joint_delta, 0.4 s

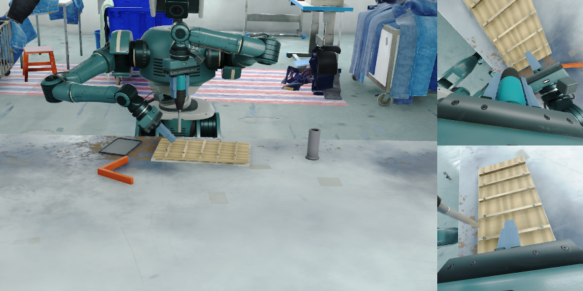R joints 69 41 -76 109 -87 51 -24, 438 -5 50, 7 72 -69, 99 -10 -1, 0. L joints 105 19 -80 103 -72 101 126, 373 18 190, -1 0 -100, 63 -78 0, 38. Torso joints 240. Base. Camera 2244 74 705, -94 4 -35, 3 100 3

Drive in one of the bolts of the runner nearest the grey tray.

R492514502503507499484500 L508454499476500494522490 B500500500
